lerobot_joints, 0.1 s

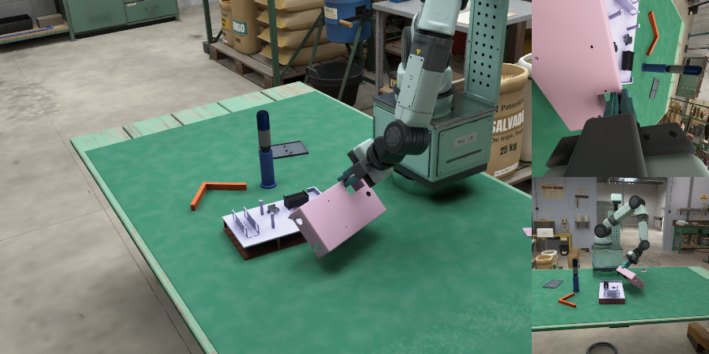R joints -58 47 -17 120 -42 46 64, 339 95 151, 22 -70 -68, 21 -65 73, 8. Camera 1069 1182 854, -38 -80 -46, -88 46 -8
{"j1.pos": -58.4, "j2.pos": 47.3, "j3.pos": -17.1, "j4.pos": 120.2, "j5.pos": -42.0, "j6.pos": 45.9, "j7.pos": 64.0, "grip.pos": 8}

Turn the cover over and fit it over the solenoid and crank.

{"j1.pos": -46.2, "j2.pos": 41.2, "j3.pos": -15.3, "j4.pos": 122.8, "j5.pos": -39.1, "j6.pos": 37.2, "j7.pos": 56.1, "grip.pos": 0}
